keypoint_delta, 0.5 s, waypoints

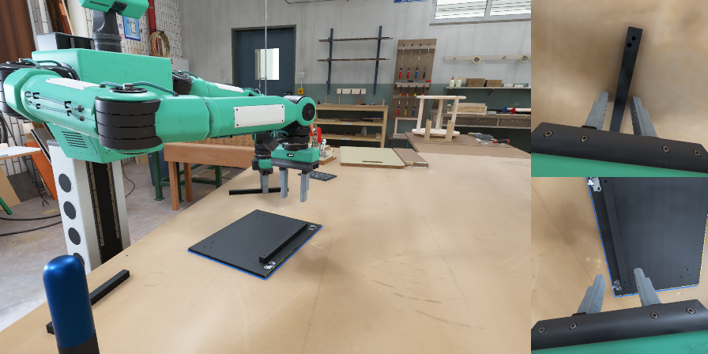R 72 264 758, 0 100 -1, -85 0 53, 44. L -4 375 1149, 1 100 0, 18 0 -98, 34. Base. Camera 391, 0 28 96, 100 0 0

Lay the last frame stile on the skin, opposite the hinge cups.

R500500500504500498496500502 L500500500494500533506500467 B500500500
